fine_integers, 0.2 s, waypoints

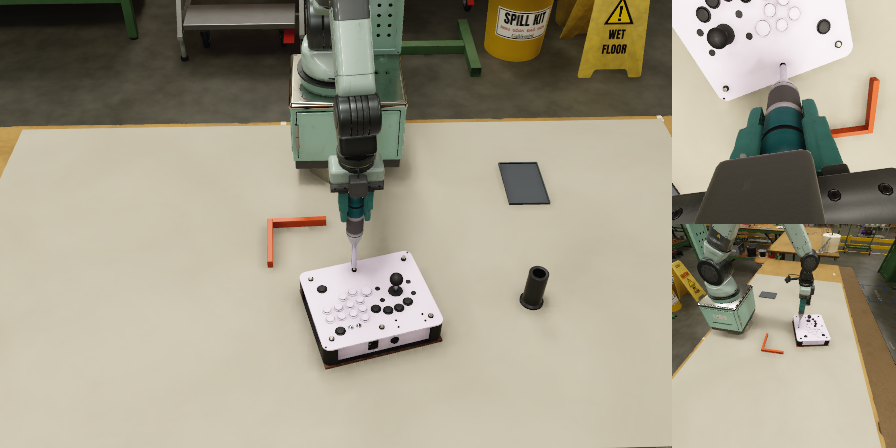R 418 1 219, 0 0 -100, 6 -100 0, 33. Camera 1419 -57 1168, -71 2 -70, 2 100 0
41816,86,21891,31394,1006,-22,3300

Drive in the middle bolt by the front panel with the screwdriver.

41702,110,20936,31405,990,34,0
